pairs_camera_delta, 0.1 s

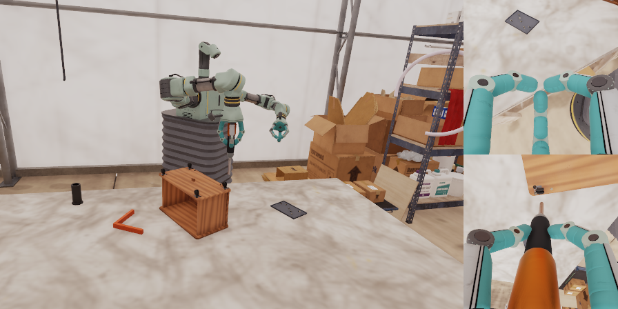R -2 -45 1232, -2 94 34, -4 -35 94, 22, tips 0 -21 144, 16 9 143, -14 9 143. L 272 -89 1823, -18 80 -57, -91 -35 -20, 10, tips 0 13 132, 11 -7 133, -11 -7 133. Base. Camera 705, 6 -95 -31

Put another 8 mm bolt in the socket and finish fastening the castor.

R: position x=-15 y=+20 z=-18 rotation rx=-2.9 ry=+2.5 rz=+1.6 grip=-15 thumb thumb_x=+0 thumb_y=+26 thumb_z=-15 index index_x=-31 index_y=-19 index_z=-26 middle middle_x=+30 middle_y=-18 middle_z=-25 | L: position x=+0 y=+0 z=+0 rotation rx=-0.1 ry=+0.0 rz=+0.1 grip=+1 thumb thumb_x=+0 thumb_y=+0 thumb_z=+0 index index_x=+0 index_y=+0 index_z=-1 middle middle_x=+0 middle_y=+0 middle_z=+0 | base forward=+0 left=+0 turn_left=+0.0
